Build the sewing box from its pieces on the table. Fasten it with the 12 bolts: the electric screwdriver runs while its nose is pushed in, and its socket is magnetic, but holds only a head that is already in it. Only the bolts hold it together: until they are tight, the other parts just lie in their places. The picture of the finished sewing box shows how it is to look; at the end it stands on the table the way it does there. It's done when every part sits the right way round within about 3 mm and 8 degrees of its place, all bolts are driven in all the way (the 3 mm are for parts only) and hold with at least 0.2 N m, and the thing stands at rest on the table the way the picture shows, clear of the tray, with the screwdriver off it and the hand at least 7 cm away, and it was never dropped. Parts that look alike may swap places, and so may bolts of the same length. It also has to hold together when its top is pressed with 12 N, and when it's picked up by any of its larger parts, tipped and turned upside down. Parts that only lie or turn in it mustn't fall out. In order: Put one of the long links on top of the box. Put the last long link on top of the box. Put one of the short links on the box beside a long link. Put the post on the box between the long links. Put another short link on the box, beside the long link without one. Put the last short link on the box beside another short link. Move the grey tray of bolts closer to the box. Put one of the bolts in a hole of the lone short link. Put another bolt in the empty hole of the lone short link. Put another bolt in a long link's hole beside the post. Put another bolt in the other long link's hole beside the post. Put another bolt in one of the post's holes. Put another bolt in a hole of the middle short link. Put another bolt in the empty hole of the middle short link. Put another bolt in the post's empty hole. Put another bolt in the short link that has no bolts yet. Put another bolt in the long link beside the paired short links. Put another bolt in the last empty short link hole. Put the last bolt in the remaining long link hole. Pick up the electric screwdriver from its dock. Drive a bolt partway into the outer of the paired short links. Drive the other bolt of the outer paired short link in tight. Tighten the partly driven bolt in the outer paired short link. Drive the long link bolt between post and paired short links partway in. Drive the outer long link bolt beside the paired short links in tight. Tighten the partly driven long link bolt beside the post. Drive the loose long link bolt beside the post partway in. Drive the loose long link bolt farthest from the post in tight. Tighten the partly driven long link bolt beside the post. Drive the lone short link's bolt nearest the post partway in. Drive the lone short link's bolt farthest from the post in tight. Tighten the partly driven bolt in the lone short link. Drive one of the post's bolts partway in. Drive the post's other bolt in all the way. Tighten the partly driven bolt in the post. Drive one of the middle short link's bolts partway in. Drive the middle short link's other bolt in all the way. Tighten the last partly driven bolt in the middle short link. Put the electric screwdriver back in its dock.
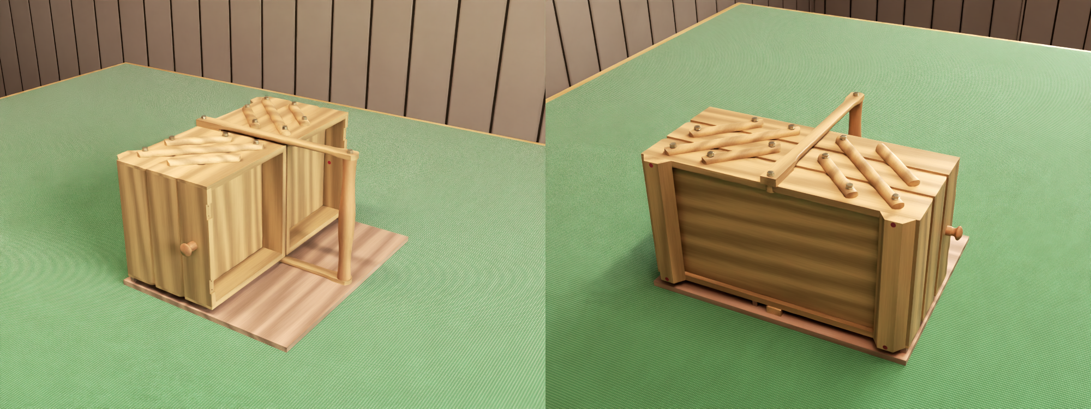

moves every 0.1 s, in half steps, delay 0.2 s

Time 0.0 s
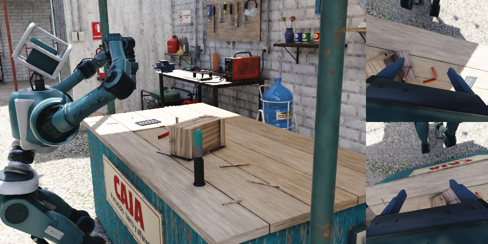C514 R431565641499600500455500589110e443545576 L430571724499600500455500589110e370549754

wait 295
R500494500 L500494500
R500482500e500482500 L500482500e500482500
R500466500e500464500 L500466500e500464500
R500454500e502450499 L500452500e500450503
R500446500e502444499 L500446500e500444503
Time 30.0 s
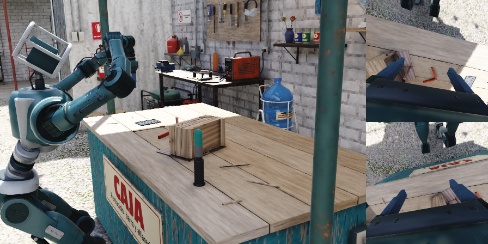C514 R431561641499600500455500589110e443542577 L430567724499600500455500589110e370545753

R500436500e502436499 L500438500e500436503
R500434500e503432500 L500436500e501434504
R500438500e506432498 L500436500e502434506
R500446500e509438498 L500446500e504442510
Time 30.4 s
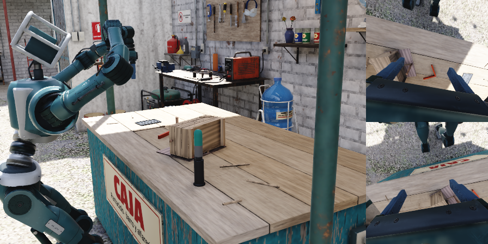C514 R431548641499600500455499589110e442530577 L430554724500600500455500589110e370533752

R500458500e511450498 L502458499e505452512
R500472500e514462498 L502472499e505466514
R500488500
L500498500
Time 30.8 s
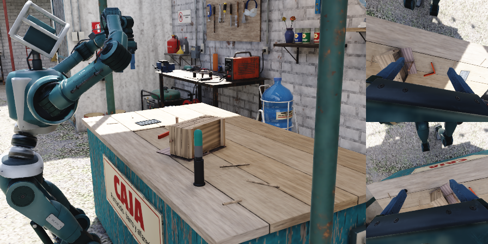C514 R431539641499600500455500589110e442520577 L430545724500600500455500589110e370524753

hold
hold
hold
hold
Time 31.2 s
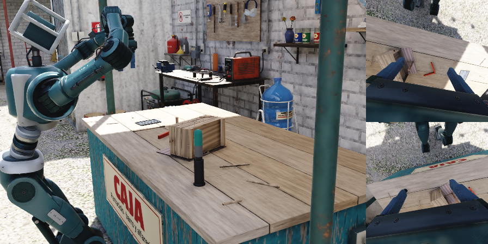C514 R431539640499600500455500589110e443520576 L430544724499600500455500589110e370523753

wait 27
L498502504500496500500
L496506511500490500500e488494505
L494512521500478500500e478488508
L492514528500470500497e471486512
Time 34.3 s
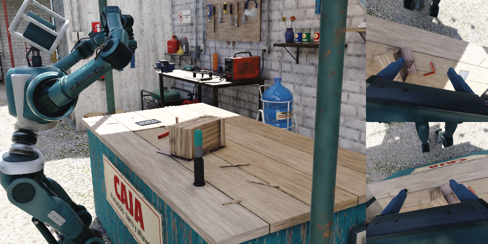C514 R431539640499600500455499589110e443520577 L430545725499600500452500588110e369523753

L491518532500464500500e468484512
L492520533500462500500e465480509
L492522536500460500500
L490520538500460500497e473498515
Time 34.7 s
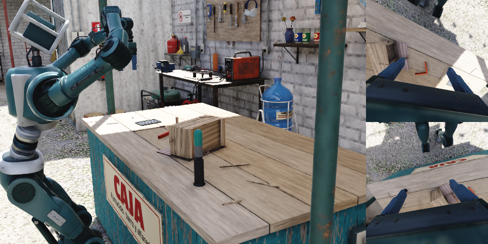C514 R431539641499600500455500589110e443520577 L428549731499600500432500573107e362519756

L489522539500462500507
L490522538500462500500
L492522536500462500500
L493520535500462500497
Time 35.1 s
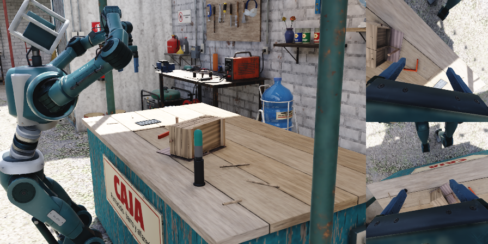C514 R431539641499600500455499589110e443519576 L426553739500600499414500551104e357520759

L492518536500462500500
L491520535500460500500
L491520535500460500500
L491520535500462500500
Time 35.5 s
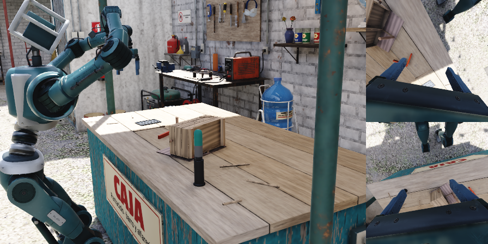C514 R431539640499600500455499589110e443520576 L425557747500600499403500525101e354522762

L492520536500462500500e481502509
L490520538500462500496
L489518536502462499500
L489518536502462499500
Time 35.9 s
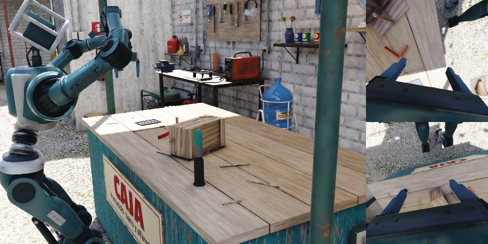C514 R431539641499600500455499589110e443519576 L423562754500600499400500497097e350524764

L491518535500462500500
L490520538500462500500
L490522538500462500500
L490522538500460500496
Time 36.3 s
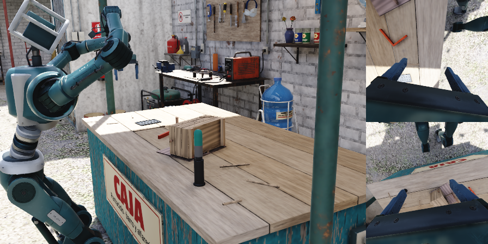C514 R431539640499600500455499589110e443519576 L420566762501600499405500470097e347526766

L491520535500462500500
L491520535500462500500
L492520536500462500500
L493520538500460500500
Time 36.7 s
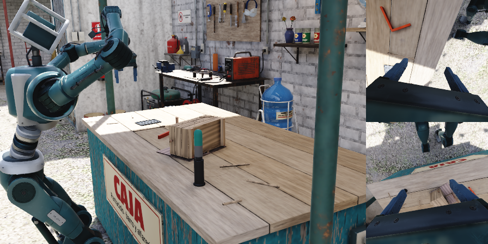C514 R431539640499600500455499589110e443519576 L418570769501600499417500444093e345528768

L492520536500462500500e493502501
L491520535500462500496
L491518535500462500500
L491520535501462502495
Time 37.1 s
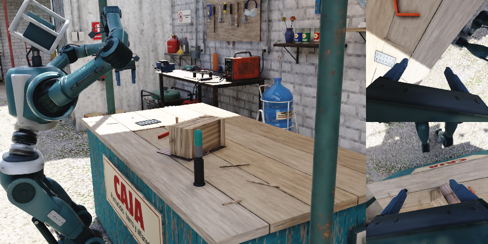C514 R431539640499600500455499589110e442520577 L416574777501600499436500423093e343530769

L491522535501462502505
L491524535500462500490
L492522536500460500500
L492522536500462500500
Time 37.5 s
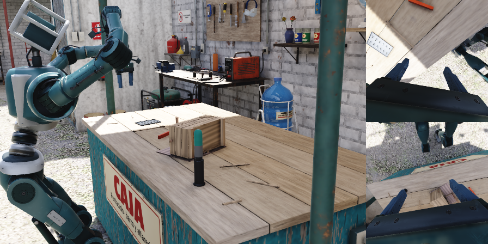C514 R431539640499600500455499589110e442520577 L415579784501600500460500408083e342532770

L492518536502462499500
L491518535502462499500
L489520536500460500500
L489522536500462500500
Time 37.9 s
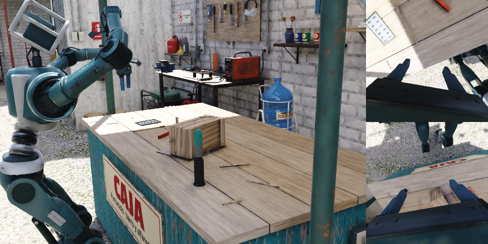C514 R431539640499600500455499589110e442520577 L413583791501600500487500401083e341534771

L489522536500462500500
L491520535500462500503
L491520535500462500500
L492520536500462500495e506502500
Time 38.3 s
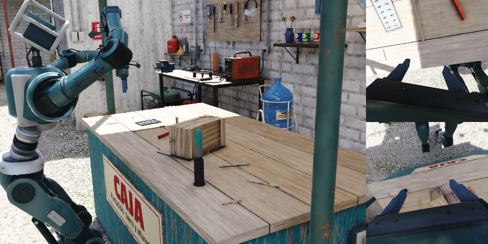C514 R431539640499600500455499589110e442520577 L411587799501600500515500401084e341536772

L490520538500460500500
L491520535501462502497
L489520533501462502500
L491520535502462499500
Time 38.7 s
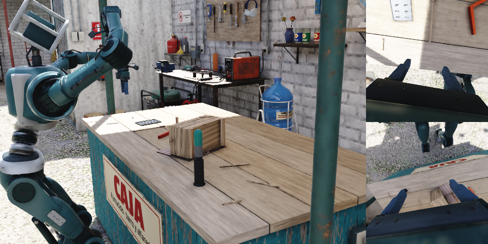C514 R431539640499600500455500589110e443519576 L409592806500600500542500409079e343537772

L491520535502462499500
L492520536500462500497
L493520535500462500507
L492520533500462500500
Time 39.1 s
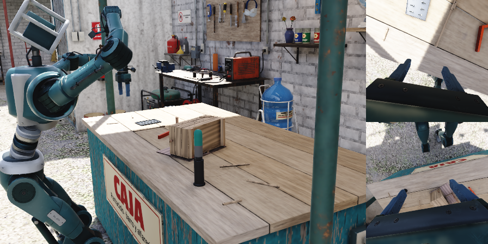C514 R431539640499600500455500589110e443519576 L407596813500600500566500425076e345540772

L492516528500470500500
L494510521500478500500
L498504513503488500500
hold
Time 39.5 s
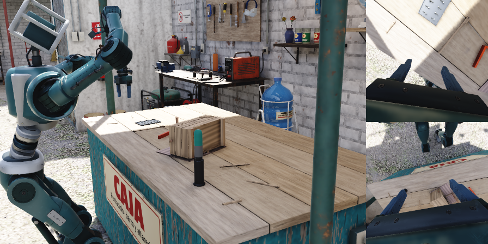C514 R431539641499600500455500589110e443519576 L406599819500600500581500441076e348543772

L500500500500500500500
hold
hold
hold
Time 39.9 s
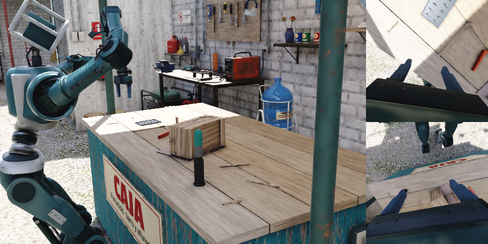C514 R431539640499600500455500589110e443519576 L405599820500600501582500443076e348543771

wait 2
B501497495
B502490486
B503482476
B505475467
B506469460
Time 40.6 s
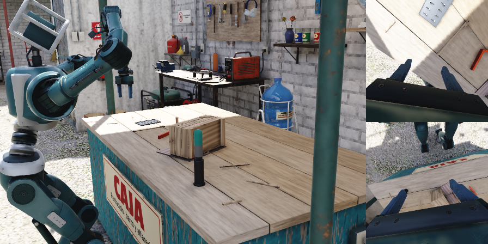C514 R432539637499600500457500591110e442519570 L411600817500600500581500441076e355543768

B506467456
B506466454
B505468456
B505471460
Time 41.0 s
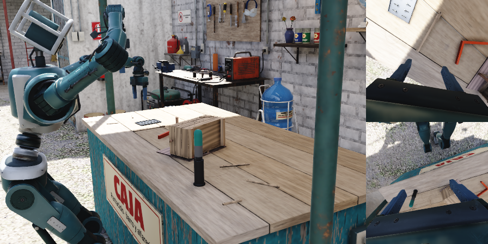C514 R439539615499600500468499595110e441519547 L439599796500600501573500432076e379543754

B504476468
B503483477
L500502503 B502491487
B502495493
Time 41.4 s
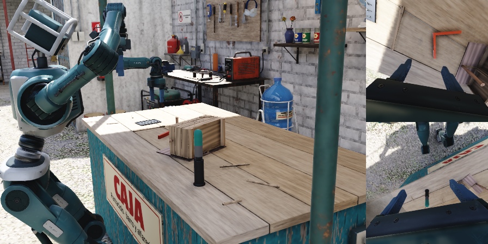C514 R442539595499600501479499598110e437520529 L462599775500600501565500424076e396543741

B504493490
B507485479
B511477467
B514470459
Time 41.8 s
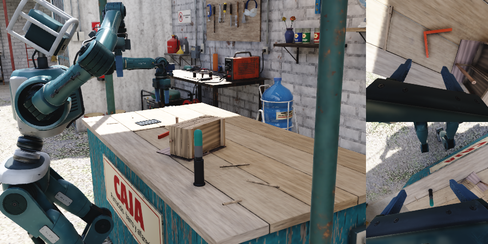C514 R443539590499600500482500598110e436519523 L469600769501600500563500422076e403543737

B516467454
B516466453
B515468455
B513471460
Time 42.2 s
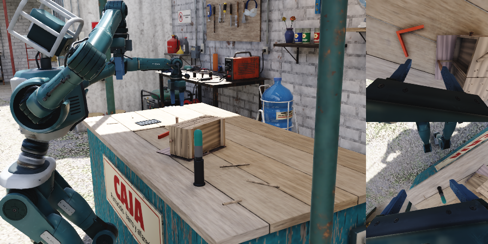C514 R447539568499600500494500600110e432519502 L495599743500600500553500415076e426543718

B510478469
B507485479
B504493490
B504495491
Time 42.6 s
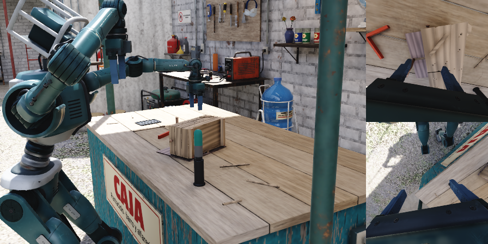C514 R448539548499600501505499600110e427520486 L514599717500600501544501410076e442543702

B509490482
B517481467
B523473455
B526468448
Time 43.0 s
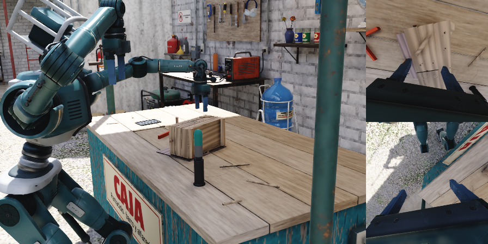C514 R448538542500600500509500600110e424519479 L522600708501600500540500408076e451543693

B527467446
B525469450
B521475458
B515482470
